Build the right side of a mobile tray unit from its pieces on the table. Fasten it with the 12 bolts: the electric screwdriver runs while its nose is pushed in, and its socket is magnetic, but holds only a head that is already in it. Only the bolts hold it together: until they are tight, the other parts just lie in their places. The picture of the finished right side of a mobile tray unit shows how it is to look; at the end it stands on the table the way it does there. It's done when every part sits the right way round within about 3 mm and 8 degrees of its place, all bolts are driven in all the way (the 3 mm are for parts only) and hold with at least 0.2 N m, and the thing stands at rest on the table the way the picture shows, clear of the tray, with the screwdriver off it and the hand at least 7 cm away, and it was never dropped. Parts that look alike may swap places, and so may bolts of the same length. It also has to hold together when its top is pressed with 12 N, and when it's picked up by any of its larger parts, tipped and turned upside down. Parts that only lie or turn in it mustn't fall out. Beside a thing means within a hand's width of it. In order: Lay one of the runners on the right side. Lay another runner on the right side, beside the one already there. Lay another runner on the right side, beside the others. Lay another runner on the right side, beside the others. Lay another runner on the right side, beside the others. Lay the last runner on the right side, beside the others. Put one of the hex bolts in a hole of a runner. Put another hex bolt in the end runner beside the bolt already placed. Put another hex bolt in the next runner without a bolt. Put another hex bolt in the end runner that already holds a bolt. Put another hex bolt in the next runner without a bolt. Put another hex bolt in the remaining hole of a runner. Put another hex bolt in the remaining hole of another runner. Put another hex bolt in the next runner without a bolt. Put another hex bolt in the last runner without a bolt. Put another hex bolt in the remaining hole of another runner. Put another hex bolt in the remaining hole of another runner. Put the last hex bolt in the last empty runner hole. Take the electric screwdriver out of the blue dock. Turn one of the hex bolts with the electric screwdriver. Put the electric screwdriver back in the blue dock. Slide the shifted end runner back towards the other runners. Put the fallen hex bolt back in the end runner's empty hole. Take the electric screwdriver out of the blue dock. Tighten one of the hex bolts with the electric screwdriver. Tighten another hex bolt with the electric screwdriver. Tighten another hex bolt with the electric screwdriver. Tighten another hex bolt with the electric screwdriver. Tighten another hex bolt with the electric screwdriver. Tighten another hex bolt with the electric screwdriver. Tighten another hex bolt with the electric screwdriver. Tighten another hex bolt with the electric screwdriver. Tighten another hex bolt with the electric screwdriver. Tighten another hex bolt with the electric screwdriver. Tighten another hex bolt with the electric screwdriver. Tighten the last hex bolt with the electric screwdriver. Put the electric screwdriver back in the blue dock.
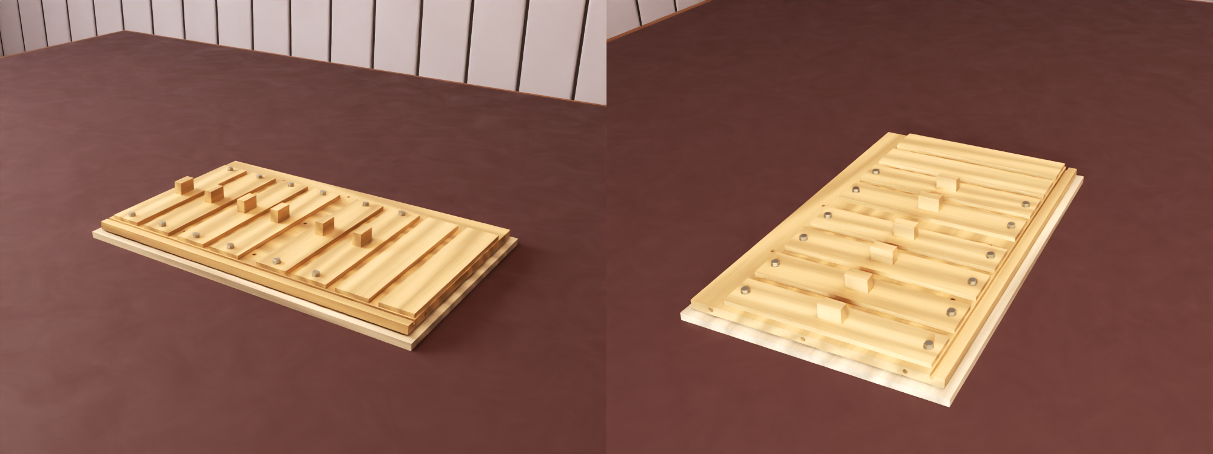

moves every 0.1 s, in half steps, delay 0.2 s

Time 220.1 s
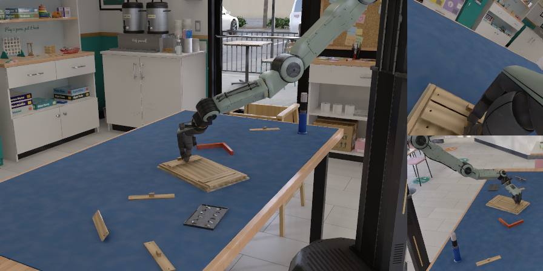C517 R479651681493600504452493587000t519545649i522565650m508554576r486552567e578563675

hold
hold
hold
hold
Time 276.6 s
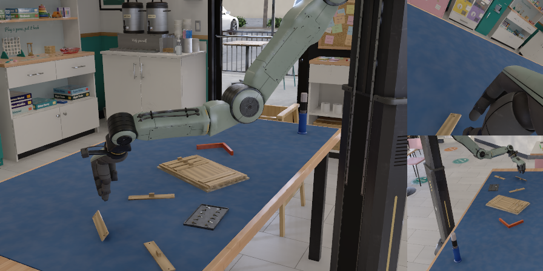C517 R423637559493600501452496588004t520540648i521573650m508552590r487548580e526572561

R505498478500496500500
R502498490
R501500497
hold
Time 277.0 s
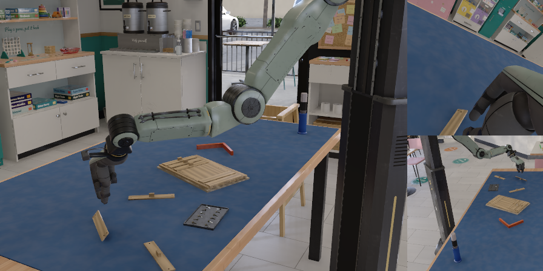C517 R424637554493600501449496586004t520540648i521573650m508552590r487548580e526572559

R501500497
R501500497
hold
hold
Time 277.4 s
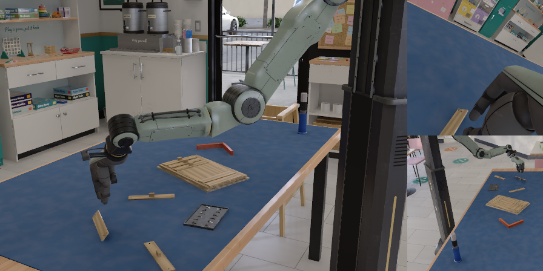C517 R424637554493600501449496586004t520540648i521573650m508552590r487548580e526572559

hold
R500508500e500508500
R500522500e500524500
R500532500e500534500
R500530500e500532500
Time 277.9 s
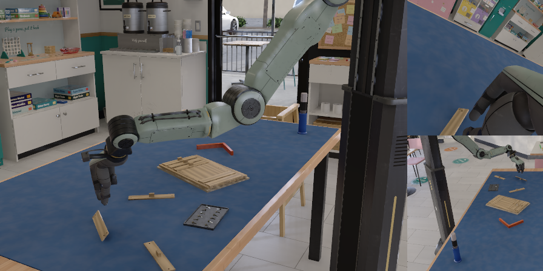C517 R424639554493600501449496586004t520540648i521573650m508552590r487548580e526572559

R500516500
hold
hold
hold
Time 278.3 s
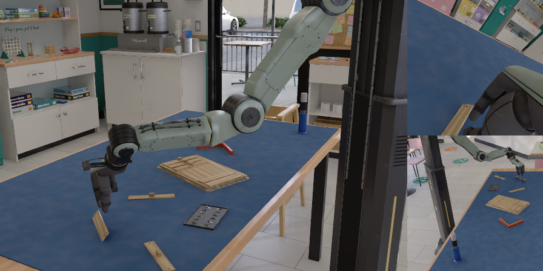C517 R424644554493600501449496586004t520540648i521573650m508552590r487548580e526578559

hold
hold
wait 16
Rt500499500i500501500
R503502507500502500500t500497500i499503500
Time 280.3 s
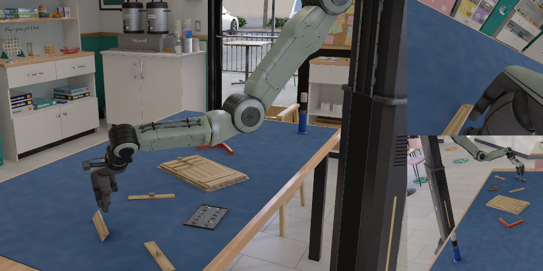C517 R424644554493600501449496586004t520540648i521573650m508552590r487548580e526578559

R508504516500506500500
R516504530502510499500
R524502546503514501500i500501500
R531504560503520501500
R539506572503524501500
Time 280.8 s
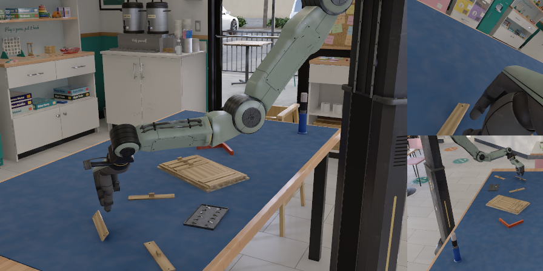C517 R426644557494600501453496588008t519537648i521575650m508552590r487548580e527579560

R543508577503526501500
R546512582504528498500
R542512584504528498500
R541512580504528500500
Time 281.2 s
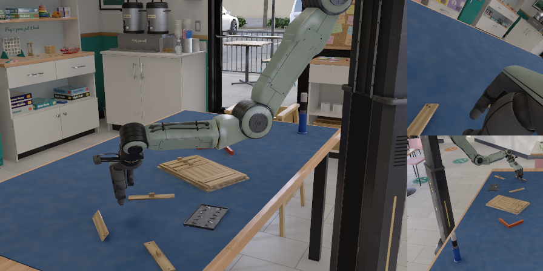C517 R434645572493600504469494595008t519537648i521576650m508552590r487548580e534585566

R540512579506526499500
R539510577504526498500
R536510567504524498500
R532508558504520498500
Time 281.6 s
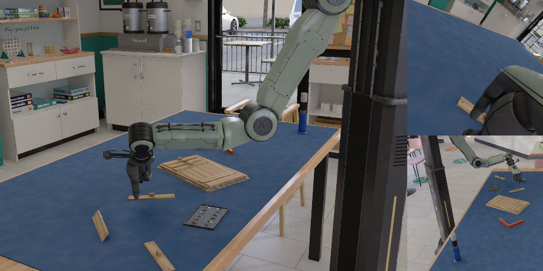C517 R444648591494600508489491599008t519537648i521576650m508552590r487548580e539588572

R525506543504516498500
R516504530502510499500
R510502515502506499500
hold
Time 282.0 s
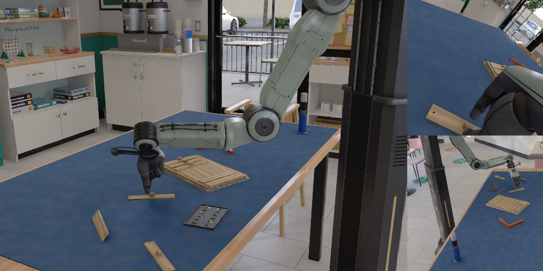C517 R452650604496599510505490599008t519537648i521576650m508552590r487548580e541590577

hold
R500500500
hold
hold
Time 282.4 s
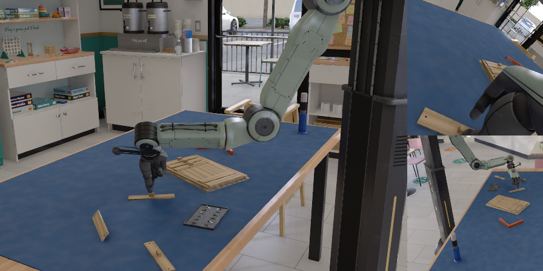C517 R453650606497599511508489599008t519537648i521576650m508552590r487548580e541590577

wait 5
R500504500
R501512502
R501518502
R501524502501498502500
R501524502
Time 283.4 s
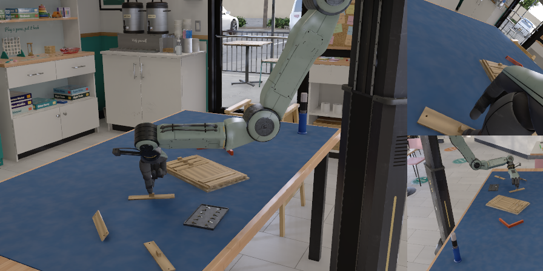C517 R453651606497599511508489599008t519537648i521576650m508552590r487548580e541590577

R503518501
R500510500t500503500i500496500
Rt500504500i500495500
Rt500504500i501494500
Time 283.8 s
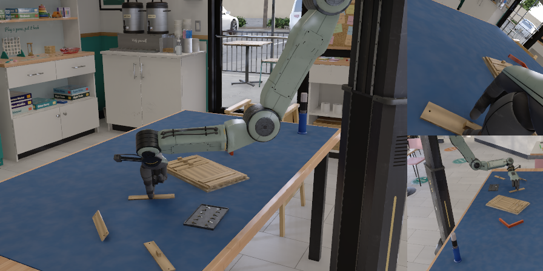C517 R453656606496599512507489599008t519537648i521576650m508552590r487548580e541590577

Rt500504500i501494500
Rt500504500i501494500
Ri501494500
Rt500499500i500498499
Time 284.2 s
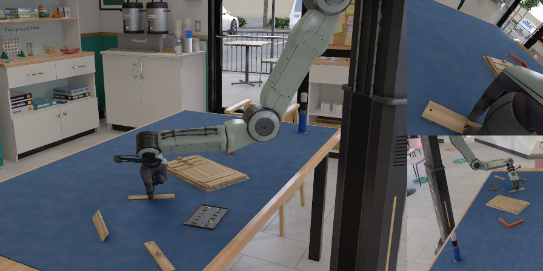C517 R453656606496599512507489599000t520541648i522569651m508552590r487548580e541590577

Rt500505498i501493497m500500499r500500499
Rt501513496i502487495m500500496r500500496
Rt502518494i503483493
Rm500500496r500500496
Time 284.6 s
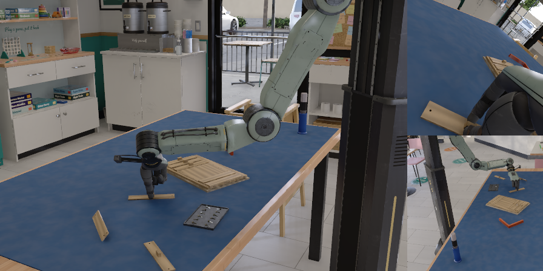C517 R453656606496599512507489599000t519542648i522566650m508552589r487548580e541590577

Ri503483493m500500496r500500497
Rm500500496r500500497
Rm500500496r500500497
Rm500500496r500501497
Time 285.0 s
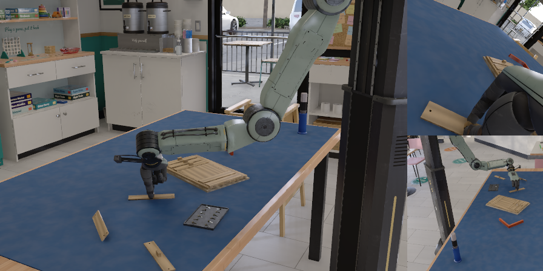C517 R453656606496599512507489599000t519542648i522564650m508552584r487549575e541590577

Rm500500496r500501497
Rm500500497r500501497
Rm500501497r500501497
Rr500501498
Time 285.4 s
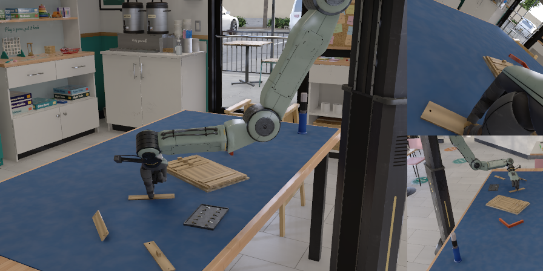C517 R453656606496599512507489599000t519542648i522564650m508553579r487549571e541590577

Rr500502499
hold
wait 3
R500496500
R500490500
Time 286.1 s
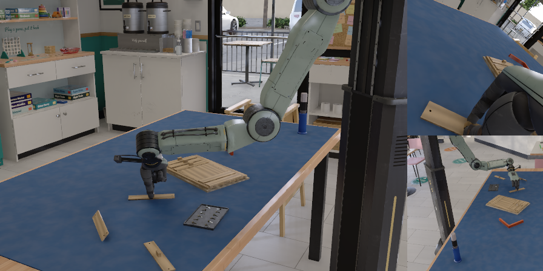C517 R453656606496599512507489599000t519542648i522564650m508554576r487552568e541590577

R505482506500498500500
R511476519500496500500
R522476536497492499500
R531480552497486499500
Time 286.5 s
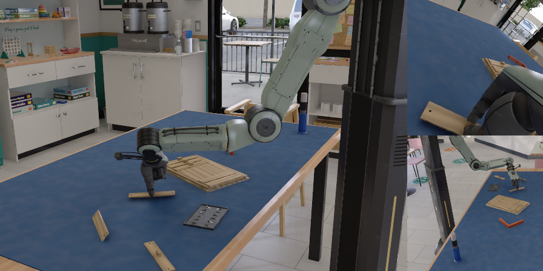C517 R454653607496599511506489599000t519542648i522564650m508554576r487552568e543591578

R542484569500480500500
R548486581500476500500
R550490587498476501500
R551494589498476501500
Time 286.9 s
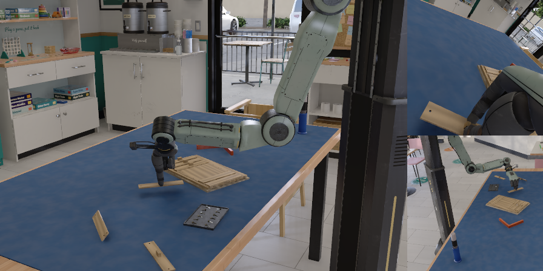C517 R462649620495599509493491599000t519542648i522564650m508554576r487552568e554595582

R552494590500476500500
R552492590500476500500
R554492590500478500500
R557492590500478500500
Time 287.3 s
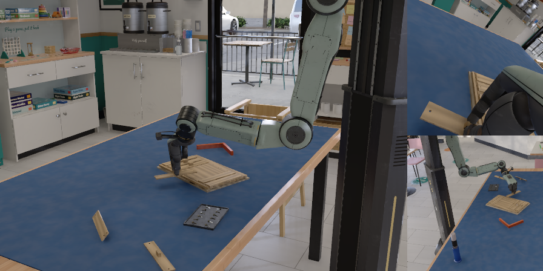C517 R474647639494600506474493596000t519542648i522564650m508554576r487552568e570599585

R556496584500478500500
R549502574500480500500
R537510558500484500500
R523514540502490499500
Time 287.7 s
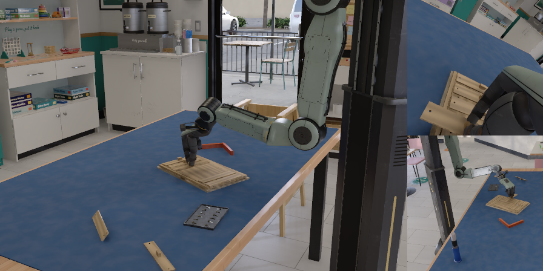C517 R486646658494600503458495591000t519542648i522564650m508554576r487552568e578600586

R513516523502496499500
R506514508
R501510502
hold
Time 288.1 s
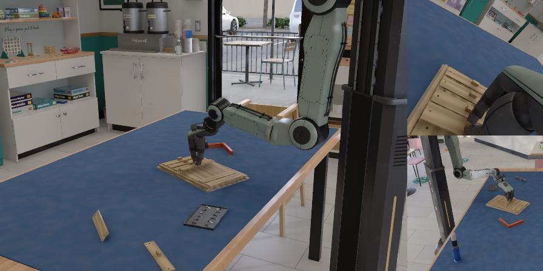C517 R491649666494600502452495587000t519542648i522564650m508554576r487552568e580600586

hold
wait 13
Ri503484494
hold
hold
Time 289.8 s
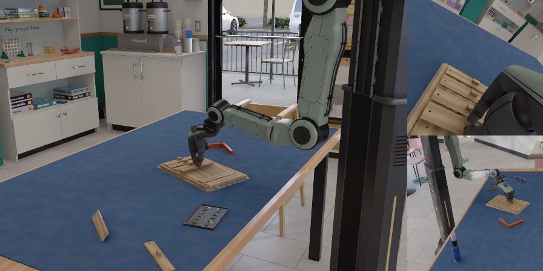C517 R491650666494600503452495588000t519542648i522564650m508554576r487552568e580600586

hold
Rt502518494
hold
hold
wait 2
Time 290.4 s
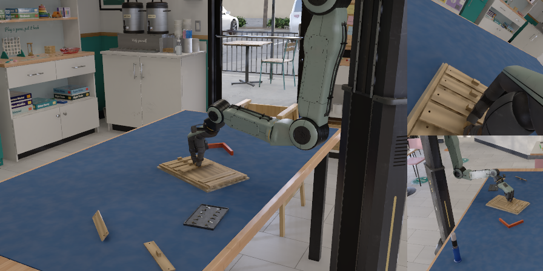C517 R491650666494600503452495588000t519542649i523564650m508554576r487552568e580600586

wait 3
R500502500
R501504502499498503500
R500508504
R500510504499500503500
R501508502
R500506500
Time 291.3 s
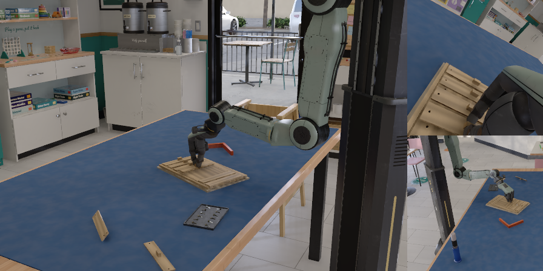C517 R491652666493600502451494587000t519542649i523564650m508554576r487552568e580600586

R500506500
hold
R500508500
hold
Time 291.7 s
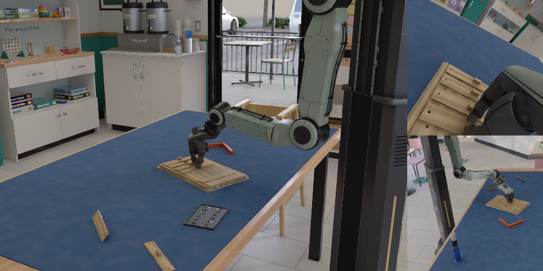C517 R491652666492600502451494587000t519542649i523563650m508554576r487552568e580600586

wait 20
R500504500
R499500498
R500498500
R500496500
hold
hold
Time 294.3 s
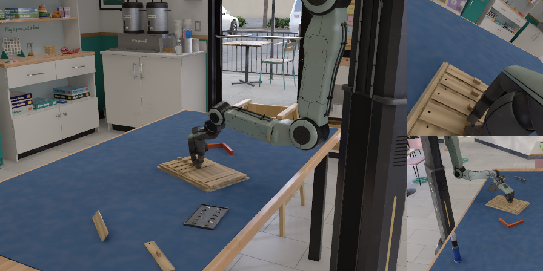C517 R491652666492600502451494587000t519542649i523564650m508554576r487552568e580600586

hold
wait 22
R501500502499502498500
R501502502
R500504500
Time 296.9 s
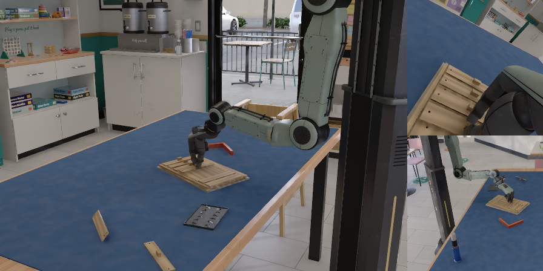C517 R491652666492600502451494587000t519542649i523564650m508554576r487552568e580600586

R500506500500502500500
hold
R500502500
hold
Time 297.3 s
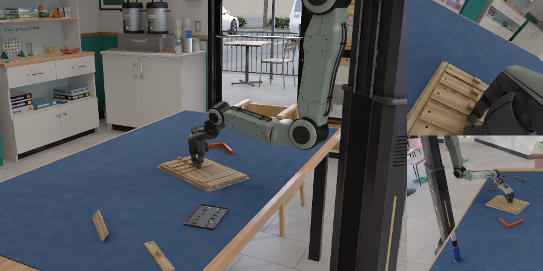C517 R491653667493600502453495588000t519542649i523564650m508554576r487552568e580600586

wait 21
Rt502515495i502486494
Rt501506498i501494498
Rt500499500i500501500
hold
Rt500499500i500501500
Rt500499500i500501500
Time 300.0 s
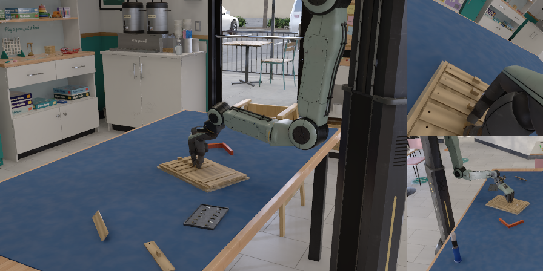C517 R491653667493600502453495588000t519541649i523565650m508554576r487552568e580600586

Rt500498500i500502500
Rt500497500i499504500
Ri499504500
hold
Rt500498500i500501500
R500498500i500499500
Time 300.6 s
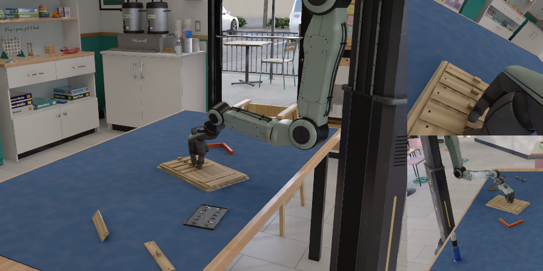C517 R491653667493600502453495588005t519538649i522569650m508554576r487552568e580600586

R501496497t500499500
R501490497t501501500i500502500m500500502r500499503
R502482499t500502500i499503500m500497505r500497507
R502478499t500503500m500499508r500497508
R500476500i499502500m500500505r500498507
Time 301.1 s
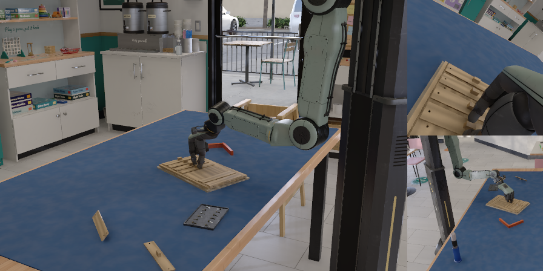C517 R491652666493600502453495588006t519537649i522569650m508554576r487552568e580600586

R500482500m500500503r500500505
Rm500500503r500500503
hold
Rm500500503
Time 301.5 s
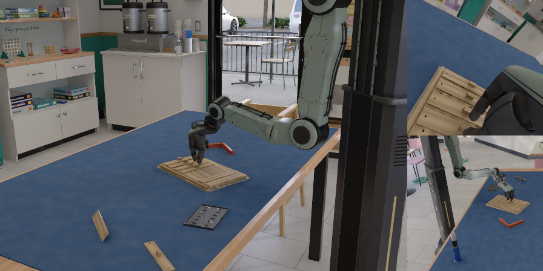C517 R491647666493600502453495588004t519539649i521572650m508552583r487548578e580600586

Rm500500503
hold
Rm500501502
hold
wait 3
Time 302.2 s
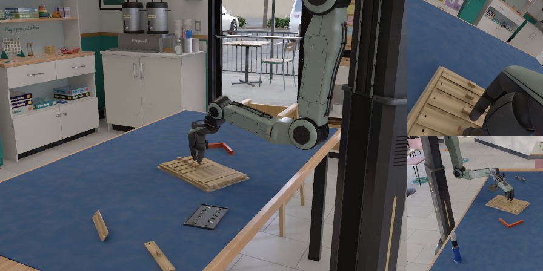C517 R492647666493600502453495588004t519539649i521573650m508553589r487548579e580600586

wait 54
R497500495500498500500t500496500i499504500
R490498485500494500500t500495500i499505500
R482494471500488500500t500497500i499504500
R471492454499482498500t500497500i499503500
R462492439499478498500i500502500
R449490427498472501500
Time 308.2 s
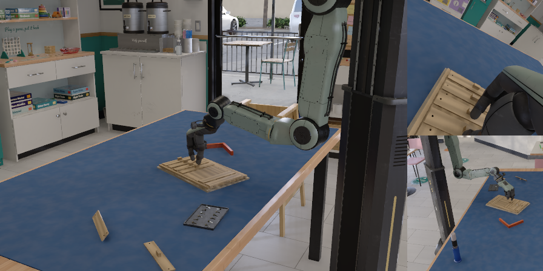C517 R489647663493600502449495586010t519535649i521577650m508553589r487548579e580600586

R447492421498468501500
R449494420499468498500
R450496418499468498500
R447498417498468501500
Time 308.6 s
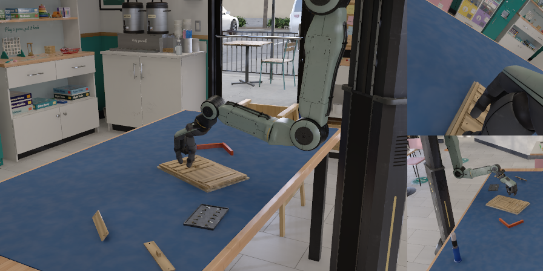C517 R479645647494600500432496573013t519534649i521578650m508553589r487548579e580600585

R447500417498468501500
R448500414497468499500
R449502411497468499500
R448500414498468501500
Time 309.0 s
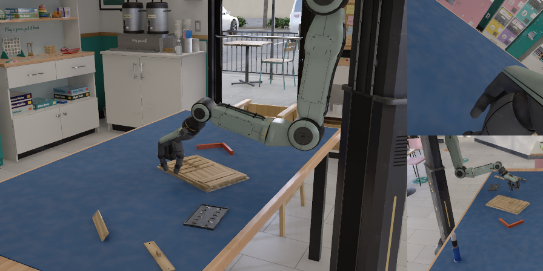C517 R467644629495600499417496555013t519534649i521579650m508553589r487548579e577600585

R447498417498466501500
R448498419500466500500
R447500417500468500500
R446498415498468501500
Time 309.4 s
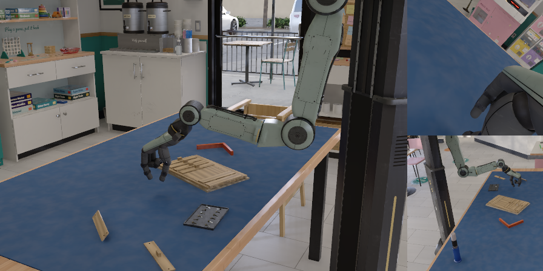C517 R455645610497600498405498532013t519534649i521579650m508553589r487548579e570599585

R448498414497468499500
R447502417499468498500
R446506419500468500500
R445508418498468501500
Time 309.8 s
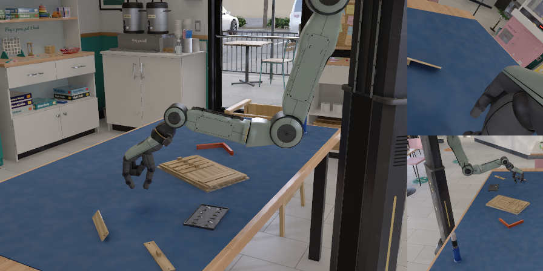C517 R444645591498600497400499508013t519534649i521579650m508553589r487548579e560597584

R446508415498468501500
R448510414498468501500
R451510421498472501500
R457510434500476500500
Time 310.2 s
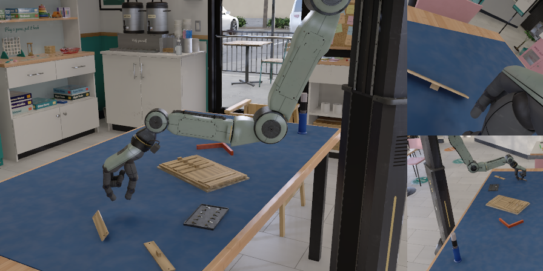C517 R432646573500600498401500483013t519534649i521579650m508553589r487548579e547593582

R468508451501480502500
R478504468499486503500
R487502482
R497500493498498501500
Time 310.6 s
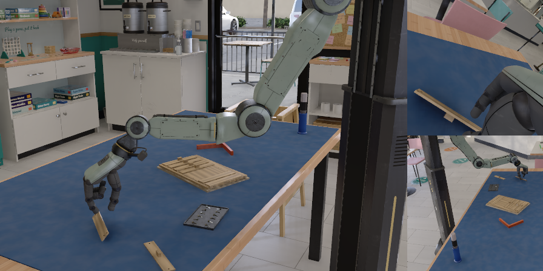C517 R422649558501600499407501465013t519534649i521579650m508553589r487548579e534587579

hold
hold
R498500501
hold
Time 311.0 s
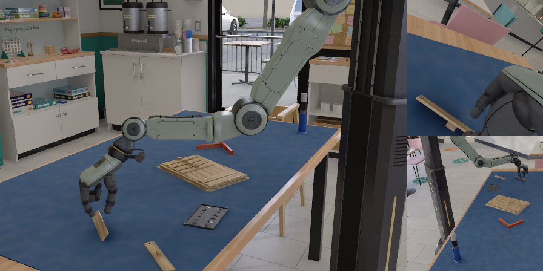C517 R421649556501600498408500461013t519534649i521579650m508553589r487548579e532585578

hold
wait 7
R500508500
R500518500
R500522500
